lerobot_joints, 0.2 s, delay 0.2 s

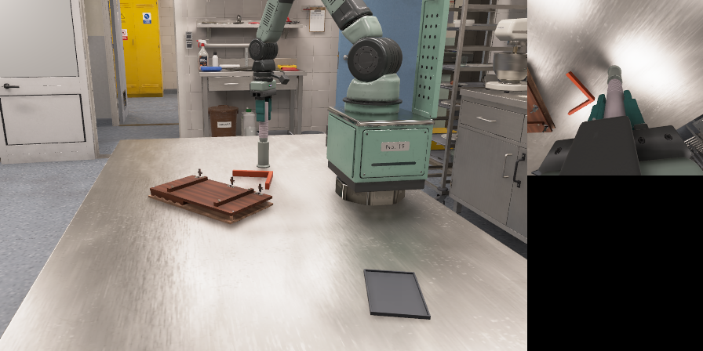R joints 47 32 -4 121 5 27 -16, 257 -342 174, -1 0 -100, -62 -78 0, 32. Camera 513 1210 443, -16 -94 -29, -99 16 0
{"j1.pos": 46.9, "j2.pos": 32.2, "j3.pos": -4.4, "j4.pos": 121.1, "j5.pos": 4.9, "j6.pos": 27.4, "j7.pos": -16.4, "grip.pos": 34}

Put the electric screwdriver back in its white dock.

{"j1.pos": 47.0, "j2.pos": 32.1, "j3.pos": -4.3, "j4.pos": 121.2, "j5.pos": 4.8, "j6.pos": 27.3, "j7.pos": -16.4, "grip.pos": 59}
